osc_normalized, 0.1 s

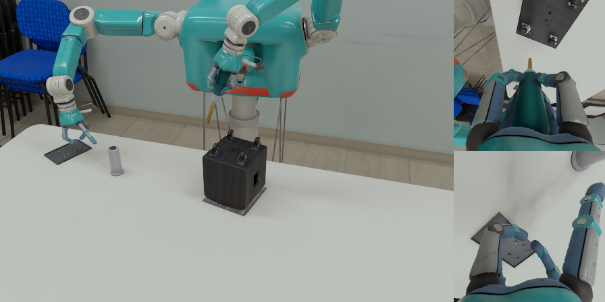R 340 -552 835, 7 17 -98, 91 -41 0, 11, tips 0 -12 111, 95 0 110, 0 12 111, -92 0 112. L 407 -6 1126, -4 -32 -95, 67 69 -26, 26, tips 0 20 122, 20 0 122, 0 -20 122, -21 0 122. Base. Camera 1589 264 1693, -82 -17 -55, -20 98 -1

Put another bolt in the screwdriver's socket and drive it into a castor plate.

[-0.009, -0.100, -0.063, -0.064, 0.030, 0.000, 0.82, 0.000, 0.000, 0.000, 0.000, 0.000, 0.000, 0.000, 0.000, 0.000, 0.000, 0.000, 0.000, 0.025, 0.141, -0.002, 0.099, -0.019, -0.047, 0.82, 0.000, 0.000, 0.000, 0.000, 0.000, 0.000, 0.000, 0.000, 0.006, 0.000, 0.000, 0.000, 0.000, 0.000, 0.000]
